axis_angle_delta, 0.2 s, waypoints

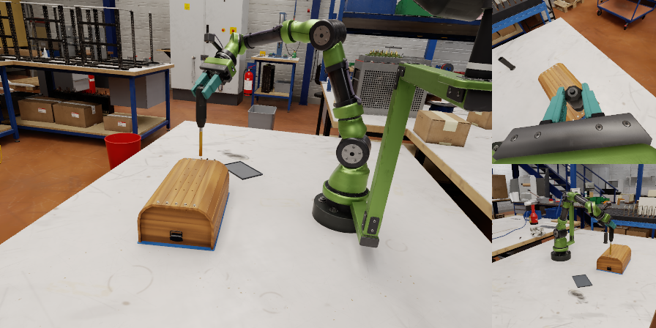R 450 -31 328, 32 72 -62, 91 -40 0, 31. Camera 163 890 493, 14 -92 -37, -98 -18 7

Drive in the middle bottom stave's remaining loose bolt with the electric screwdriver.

position: 0.0 -0.3 -0.3; rotation: 0.42 -0.91 -0.02 0.5; gripper: 0.0
